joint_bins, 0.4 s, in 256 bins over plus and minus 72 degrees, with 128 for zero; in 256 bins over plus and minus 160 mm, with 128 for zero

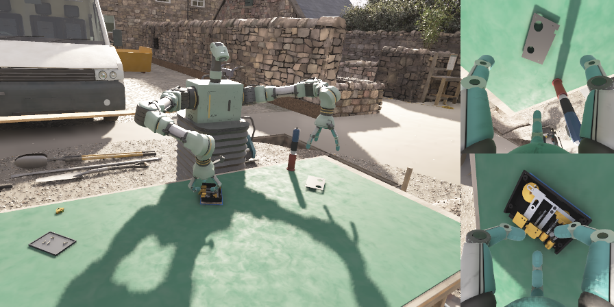R joints 91 46 -106 84 -97 99 -154, 483 -267 52, -30 21 -93, 87 -35 -36, 48, tips 0 -29 132, 32 19 135, -25 15 133. L joints 111 48 -107 86 -111 109 -89, 540 329 199, -1 0 -100, 0 -100 0, 142, tips 0 82 147, 71 -41 147, -71 -41 147. Torso joints 280. Base. Camera 1522 -789 650, -80 49 -35, 50 86 7

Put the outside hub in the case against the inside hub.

129 128 128 128 128 129 128 79 128 128 128 126 127 128 128 128 128 128 128 128 128 128 128 128 255 128 128 128 128 128 128 128 128 128 128 128 128 128
